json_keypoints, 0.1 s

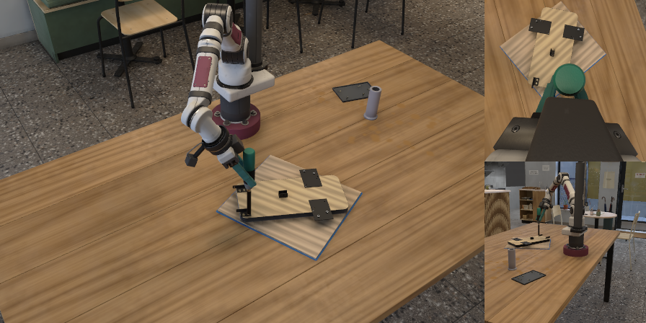R 396 -212 167, 18 47 -86, 93 -37 0, 30. Camera 1183 -754 1045, -63 42 -65, 55 83 0
{"arm": {"points": [373.6, -268.8, 270.5, 372.6, -203.1, 167.0, 418.8, -221.5, 166.9]}}

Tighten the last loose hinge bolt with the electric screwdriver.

{"arm": {"points": [372.6, -269.5, 268.9, 385.3, -209.2, 165.4, 404.2, -216.7, 165.4]}}
